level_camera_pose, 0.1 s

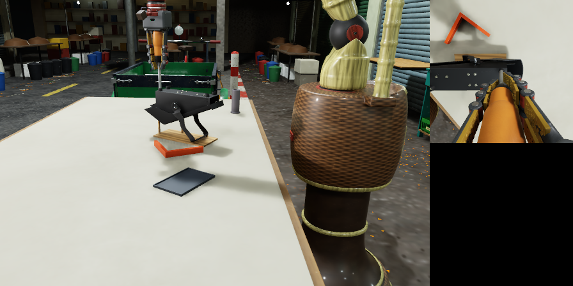R -196 131 1279, 1 100 2, -89 0 45, 25. Base. Camera 400, 0 31 95, 100 -1 0
R451533570501600502411500545025 B500500500

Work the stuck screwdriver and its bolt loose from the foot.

R451532570502600502411501545007
